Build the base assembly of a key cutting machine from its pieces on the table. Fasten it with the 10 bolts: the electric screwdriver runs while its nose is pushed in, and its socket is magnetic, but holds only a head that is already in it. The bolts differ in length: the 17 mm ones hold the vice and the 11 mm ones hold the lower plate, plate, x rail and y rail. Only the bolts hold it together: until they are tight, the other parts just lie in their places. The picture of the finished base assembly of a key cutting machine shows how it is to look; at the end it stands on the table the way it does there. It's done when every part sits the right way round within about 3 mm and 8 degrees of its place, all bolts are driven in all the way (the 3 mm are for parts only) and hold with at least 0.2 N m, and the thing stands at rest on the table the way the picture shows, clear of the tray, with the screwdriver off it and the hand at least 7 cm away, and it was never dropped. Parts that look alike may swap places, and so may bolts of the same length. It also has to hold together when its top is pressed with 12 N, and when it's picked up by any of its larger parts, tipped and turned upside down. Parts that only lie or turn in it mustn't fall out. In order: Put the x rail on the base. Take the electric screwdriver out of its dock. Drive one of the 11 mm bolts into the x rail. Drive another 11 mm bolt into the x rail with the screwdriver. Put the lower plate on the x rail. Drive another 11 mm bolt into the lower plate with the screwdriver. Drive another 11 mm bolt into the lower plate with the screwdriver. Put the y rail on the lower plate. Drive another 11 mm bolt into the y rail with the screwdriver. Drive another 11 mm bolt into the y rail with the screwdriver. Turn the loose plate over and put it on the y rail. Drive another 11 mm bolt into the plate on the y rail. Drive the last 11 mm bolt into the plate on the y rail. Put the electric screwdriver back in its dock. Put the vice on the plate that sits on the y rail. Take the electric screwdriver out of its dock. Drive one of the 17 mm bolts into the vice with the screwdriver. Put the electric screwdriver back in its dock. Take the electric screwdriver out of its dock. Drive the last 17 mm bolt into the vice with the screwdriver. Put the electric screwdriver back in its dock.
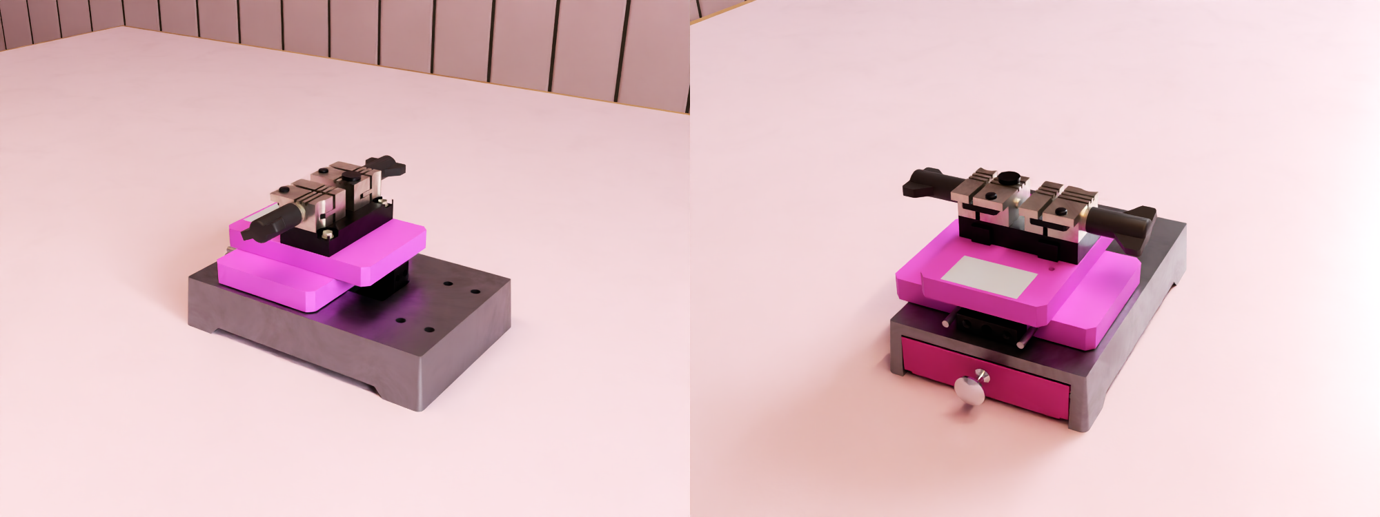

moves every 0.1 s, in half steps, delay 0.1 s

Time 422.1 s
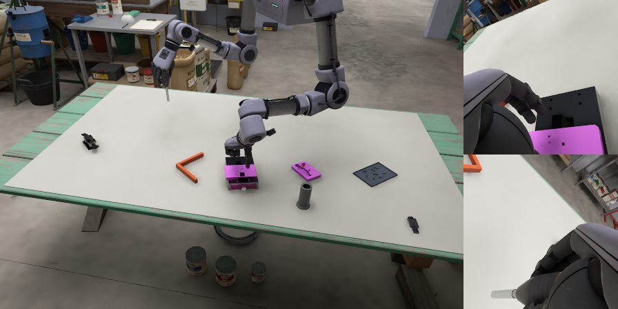C536 R426651599482595524458515411023t515527624i522566626m505564625r488557622l469559609e515628631 L511685500507600505553500415062t515492625i524415625m505414626r489460566l473462559e585624514

B506492562
B506491568
B506490574
B507489578
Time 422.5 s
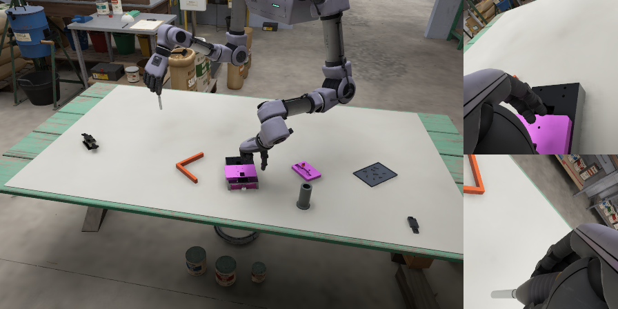C536 R421651577478595520476515404023t515527624i522566626m505564625r488557622l469559609e503628626 L525685496506600506568500427062t515492625i524415625m505414626r489460566l473462559e594624523

B508489578
B508489581
B507490579
B507490578
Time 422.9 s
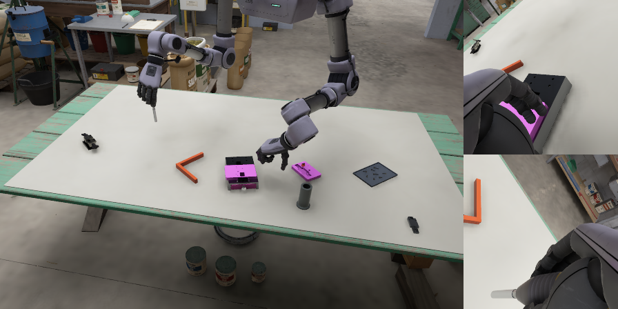C536 R422651550474595514499515401023t515527624i522566626m505564625r488557622l469559609e490628616 L541685495504600508584500445062t515492625i524415625m505414626r489460566l473462559e602624538

B507491574
B506491567
B506492561
B505493554
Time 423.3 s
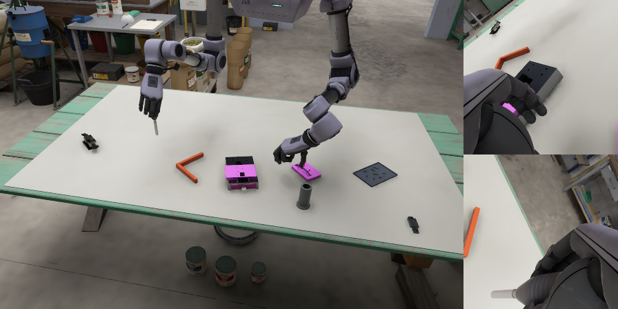C536 R428651525471595509521515403023t515527624i522566626m505564625r488557622l469559609e480628604 L557685498503600508594500465062t515492625i524415625m505414626r489460566l473462559e607624553

B504494546
B503495537
B502496527
B501498516
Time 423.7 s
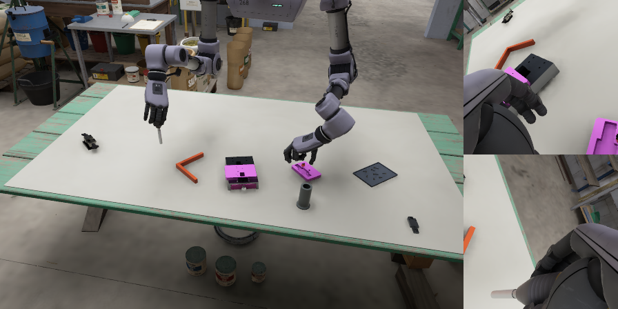C536 R434651511471595505533515407023t515527624i522566626m505564625r488557622l469559609e475628596 L565685501502600509597500477062t515492625i524415625m505414626r489460566l473462559e608624564

B501499507
B500499507
B499498515
B498496526
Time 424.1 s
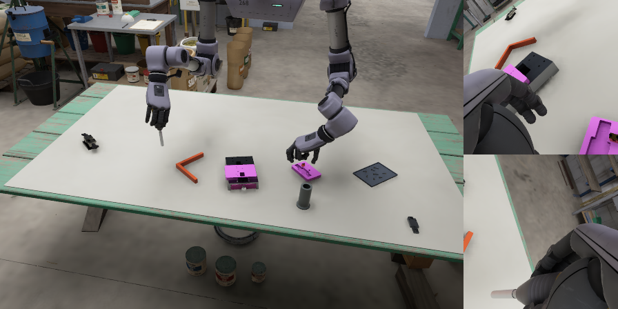C536 R436651508470595504536515408023t515527624i522566626m505564625r488557622l469559609e474628594 L567685502502600509598500480062t515492625i524415625m505414626r489460566l473462559e607624566

B498494536
B498493546
B498492554
B497491561
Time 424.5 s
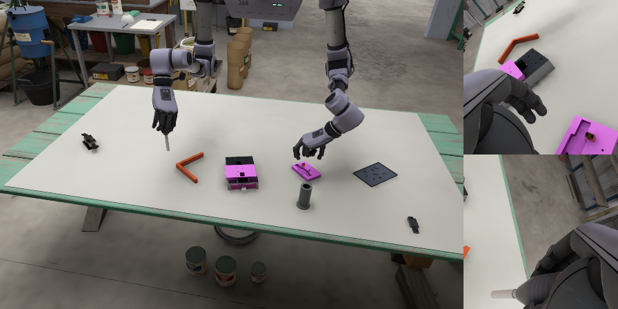C536 R444651499470595500547515413023t515527624i522566626m505564625r488557622l469559609e472628589 L575685508500600509600500492062t515492625i524415625m505414626r489460566l473462559e607624576

Rt505538484 B497490567
B497489573
B496488577
B496488580
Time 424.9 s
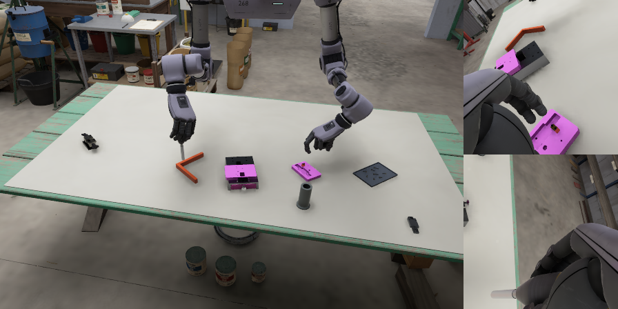C536 R460651485471595494564515424023t515527624i522565626m505564625r488557622l469559609e469628580 L587685522499600509599500513062t515492625i524415625m505414626r489460566l473462559e605624593

B496488579
Rm499489496 B497488580
Rm499489496 B497488578
B497488574
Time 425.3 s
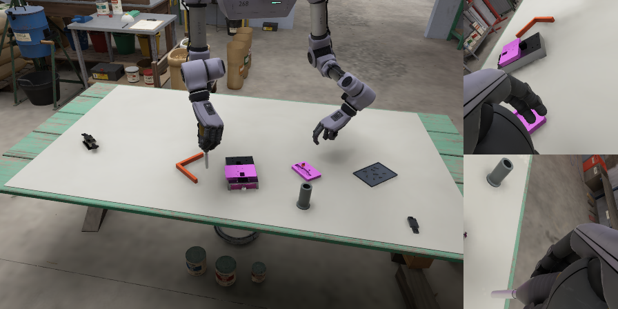C536 R483651474473595487580515442023t515527624i522565626m505564625r488557622l469559609e468628568 L596685540496600508593500536062t515492625i524415625m505414626r489460566l473462559e597624614

Rm499489495 B496489569
Rm499489495 B497491564
Rm499489495 B497492558
Rm499489495 B498493550
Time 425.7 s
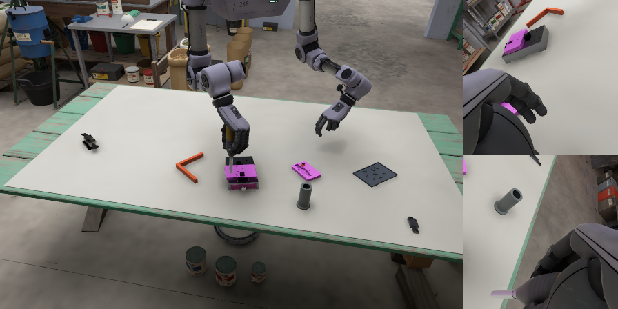C536 R503651469476595482590515459023t515527624i522565626m505564625r488557622l469559609e470628557 L601685557495600507584500555062t515492625i524415625m505414626r489460566l473462559e586624629

B498494541
B498495530
B499497520
B500499509
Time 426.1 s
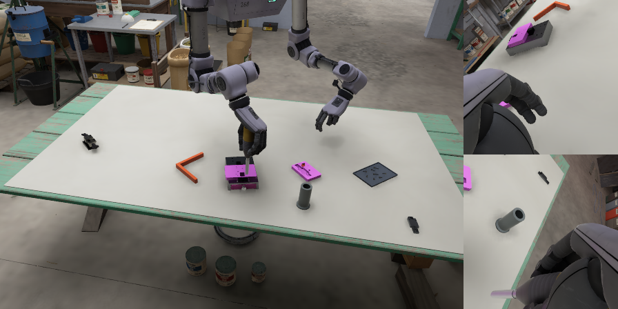C536 R514651468478595479594515470023t515527624i522565626m505564625r488557622l469559609e472628551 L602685566494600507577500564062t515492625i524415625m505414626r489460566l473462559e578624638

hold
hold
hold
hold
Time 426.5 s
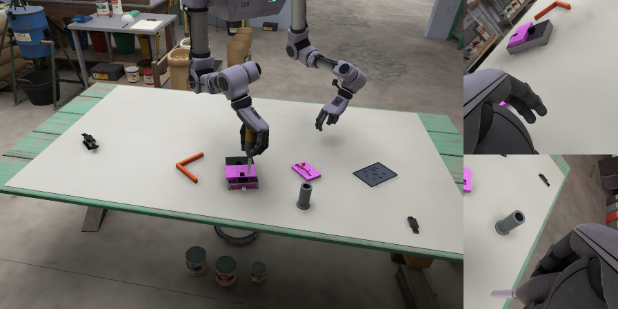C536 R515651468479595479595515471023t515527624i522565626m505564625r488557622l469559609e472628551 L602685567494600507577500564062t515492625i524415625m505414626r489460566l473462559e577624638

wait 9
Lt500504500i501495501m500510497
Lt500511500i501488501m500527485
Lt500517499i502484500m500536467
Lt500516498i501486498m500530456
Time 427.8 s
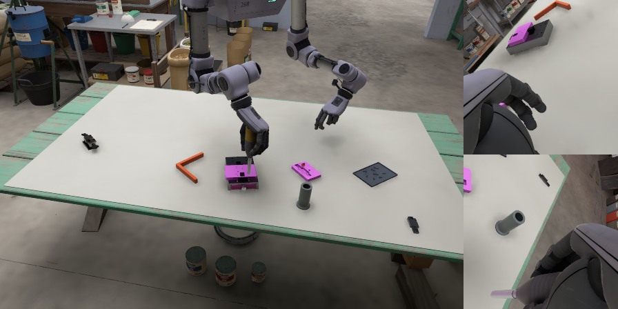C536 R515651468479596479595515471023t515527624i522565626m505564625r488557622l469559609e472628551 L602685567494600507577500564064t515499625i525406627m505434616r489460566l473462559e577624638

Lt500510498m500515466
hold
Lm500501494
hold
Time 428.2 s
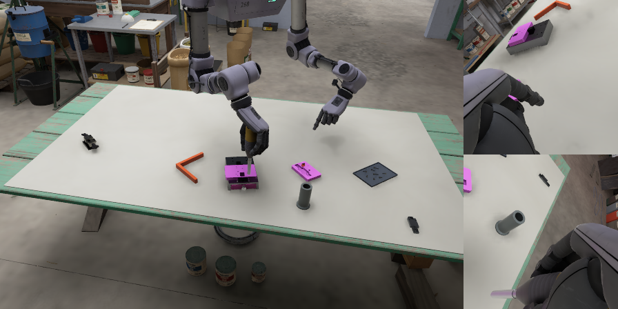C536 R515651468479596479595515471023t515527624i522565626m505564625r488557622l469559609e472628551 L602685567494600507577500564070t515512623i526397625m505456576r489460566l473462559e577624638

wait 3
Rm499489495
Rm499489495
Rm499489495
Rm499489495 Lt500493501i500501500
R507498503500496498500m499489495 L505502495500498500500t500490501i500504500
R514498507501490494500m499489495 L509502488500494500500t500488501i499507500
R527496512502480489500m499489495 L519504477500488498500t500489498i499507499
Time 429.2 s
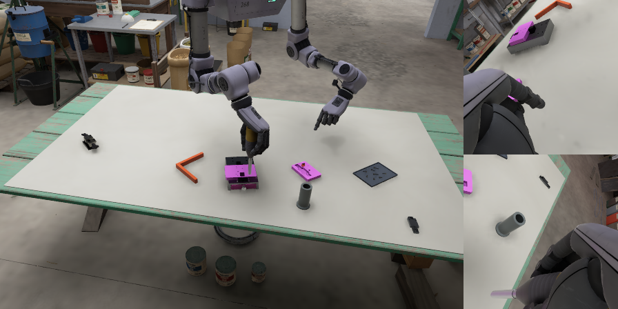C536 R516651468481596479595513473023t515527624i522565626m505564625r488557622l469559609e472628551 L603685566494600507576500565059t515504624i525403627m505456575r489460566l473462559e577624638

R539494520501470485500m499489495 L525508467500484498500t500489493
R553494527497460480500m499489495 L536510459500480498500t500489488i499506497
R561498531497454476500m499489495 L541510454499478496500t500490486i499507493
R563498533494454475500m499489495 L540510452499476496500t500490491i499509489
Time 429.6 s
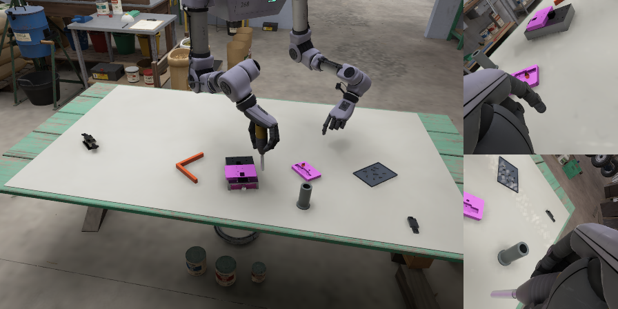C536 R526650473498597475600502497023t515527624i522565626m505564625r488557622l469559609e472628551 L609687559495600506567499575040t515489615i524412625m505456575r489460566l473462559e579625633

R563496533492454475500m499489495 L538510452499476496500t500490495i499509486
R559496532491458479500i498474489m499489495 L539510456499476496500t500489499i499509491
R549496528492464481500m499489495 L539512456499476496500t500489499i499510495
R535498519493474487500m499489496 L539512456499476496500t500489500i499510499
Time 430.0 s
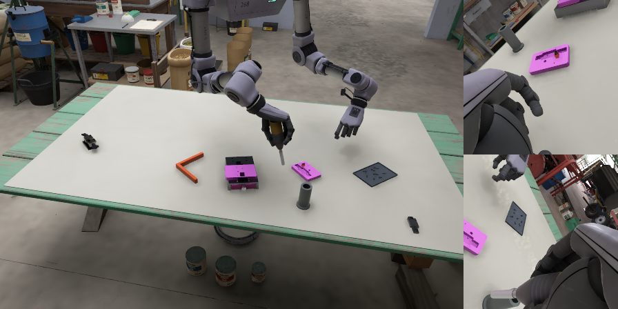C536 R540650480522594472594487530023t515527624i522565626m505564625r488557622l469559609e474628552 L618689549496600505552498585021t515477608i524424610m505456575r489460566l473462559e582626624

R521498510496482491500m499489495 L536512453497476497500t500493500i499510500
R512496506m499489495 L540512452497474497500i499510500
R502498501500498498500m499489495 L541510454499474496500i499505500
Rm499489495 L543510455499476496500t500498500i499505500
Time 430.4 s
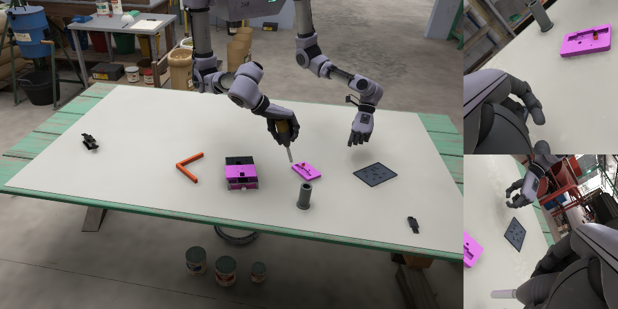C536 R545650482530591473590483541023t515527624i522565626m505564625r488557622l469559609e476628552 L627692538497600503535498594006t515468608i522437610m505456575r489460566l473462559e585626616

Rm499489495 L541510454497476497500t500505500i500503499
Rm499489495 L540512452497476497500t501497497i499511495m500500498r500500499l500500499
Rm499489495 L539512454499476496500t502486492i498518489m500500497r500500497l500500497
Rm499489495 L539512454499476496500t503478488i498521486m500500497
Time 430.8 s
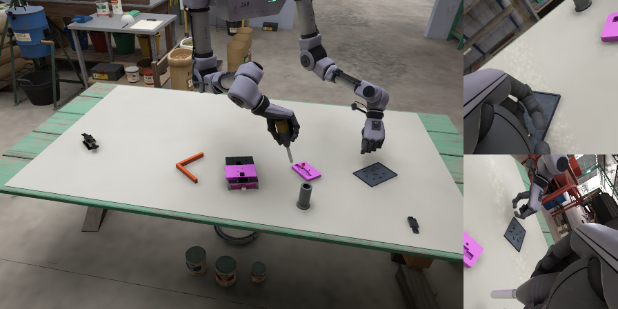C536 R545650482530591472590482541023t515527624i522565626m505564625r488557622l469559609e475628552 L635695528498600502518499598002t516467607i522445607m505456574r489460565l473462559e588624606

Rm499489495 L541512454497476497500t502484492i499512493m500500497r500500497
Rm499489495 L536512459497478497500t500504503i501491505m500500502r500500503l500500503
Rm499489495 L530510462500480498500t500505504m500500503
Rm499489495 L520508473500486498500
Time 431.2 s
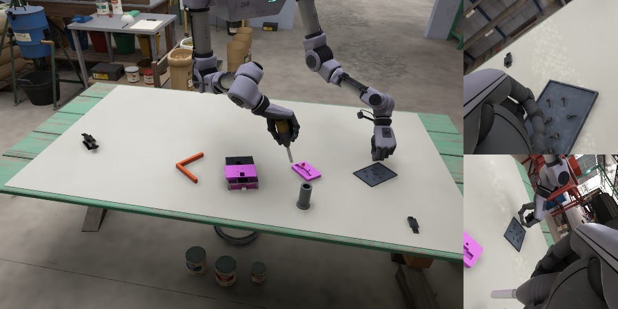C536 R545650482530591472590482540023t515527624i522565626m505564625r488557622l469559609e475628552 L644697519499600500500500600000t516461605i521448606m505456572r489460564l473462558e591621595

Rm499489495 L514504482500490498500i500497502
Rm499489495 L509502494t499501501
Rm499489495
Rm499489495 L500500500
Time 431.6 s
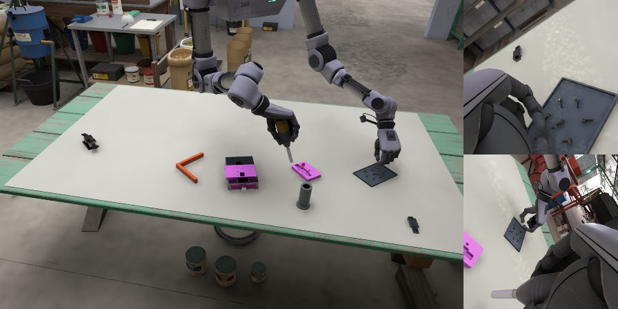C536 R545650482530591472590482540023t515527624i522565626m505564625r488557622l469559609e475628552 L646698516499600500494500600001t516465608i522442610m505456574r489460566l473462560e593619590

Rm499489495
Rm499489495
Rm499489495
Rm499489495
Rm499489495
Rm499489495
Rm499489495
Rm499489495
Rm499489495
Rm499489495
Rm499489495
Rm499489495
Rm499489495
Rm499489495
Rm499489495
Rm499489495
Rm499489495
Rm499489495
Rm499489495
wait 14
L500502498
L498508499
L496514499
L492524500498498500500
